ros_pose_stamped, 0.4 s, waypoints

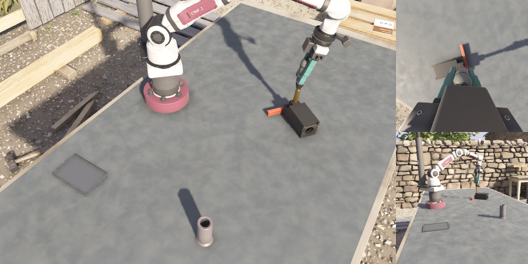R 438 -172 172, -22 4 -97, 21 98 -1, 30. Camera -66 -1007 880, 13 67 -73, 98 -18 0
pose: {position: {x: 0.4378, y: -0.1716, z: 0.1723}, orientation: {x: -0.103, y: -0.988, z: -0.009, w: 0.115}}
gripper: {position: 0.0301}

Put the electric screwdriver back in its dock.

pose: {position: {x: 0.4378, y: -0.1711, z: 0.1765}, orientation: {x: -0.103, y: -0.988, z: -0.012, w: 0.114}}
gripper: {position: 0.0003}
